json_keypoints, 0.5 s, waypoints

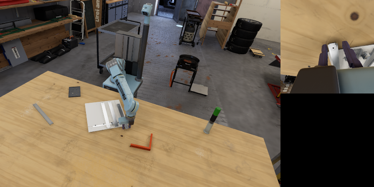R 610 338 787, 0 0 -100, 62 -79 0, 36. Base. Camera 1413 576 1691, -79 -19 -58, -32 94 12
{"arm": {"points": [609.9, 338.2, 906.5, 592.3, 360.1, 786.5, 626.9, 315.8, 786.5]}, "base": [0.0, 0.0, 0.000]}

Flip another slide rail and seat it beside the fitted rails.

{"arm": {"points": [609.8, 338.0, 943.3, 592.3, 360.1, 823.3, 626.9, 315.8, 823.3]}}
